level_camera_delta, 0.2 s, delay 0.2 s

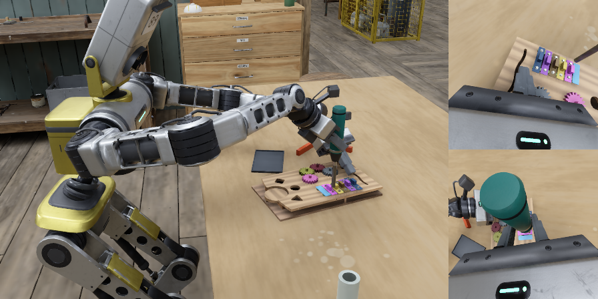R 266 512 1074, 64 71 31, 43 0 -90, 33. L 335 647 1174, 39 63 -67, -87 0 -50, 0. Base. Camera 691, -2 43 90, 100 4 0

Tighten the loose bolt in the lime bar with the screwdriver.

R499505500500500500468 L500504500501500501500 B500500500
